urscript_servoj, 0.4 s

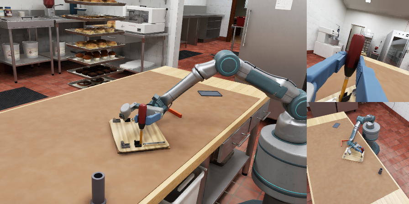R joints -34 59 75 108 82 43, 522 604 138, -27 95 12, 96 27 0, 30. Torso joints 6. Base. Camera -102 1410 609, 53 -77 -36, -81 -59 7
servoj([-0.5849, 1.0379, 1.3082, 1.8839, 1.4352, 0.7471])
rq_move(169)
set_torso([0.006])
set_base([0.000, 0.000, 0.0000])

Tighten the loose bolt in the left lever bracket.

servoj([-0.5852, 1.0407, 1.3098, 1.8829, 1.4342, 0.7482])
rq_move(254)
